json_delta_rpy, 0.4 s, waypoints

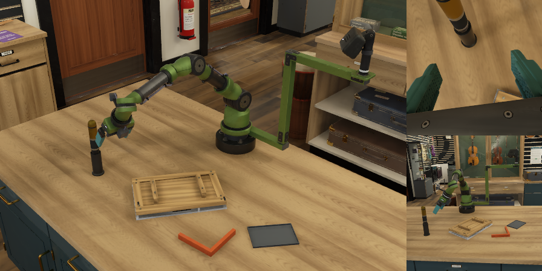R 528 -119 199, -6 -58 -81, -99 12 0, 93. Camera 1329 1145 1051, -61 -61 -50, -71 70 0

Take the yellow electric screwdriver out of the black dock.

{"arm": {"position": {"x": 10.1, "y": -43.4, "z": 30.6}, "rotation": {"roll": -18.9, "pitch": 2.4, "yaw": 6.0}}}
